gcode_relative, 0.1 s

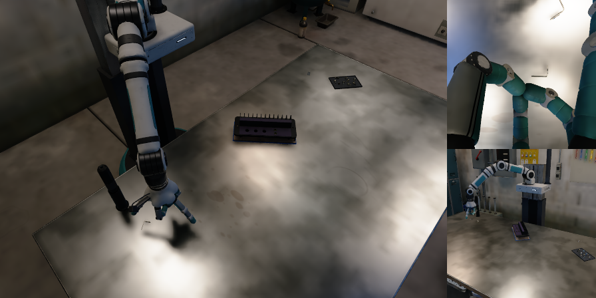R 630 -368 85, 1 -1 -100, -58 82 -2, 1, tips 0 -7 126, 101 -33 139, 6 6 127, -7 7 128, -100 -33 139. Base. Camera 1119 -578 973, -46 46 -76, 72 70 -1

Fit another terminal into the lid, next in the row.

G91 G1 X1.3 Y-16.5 Z-0.9 A0.2 B0.3 C-0.1 S16.5
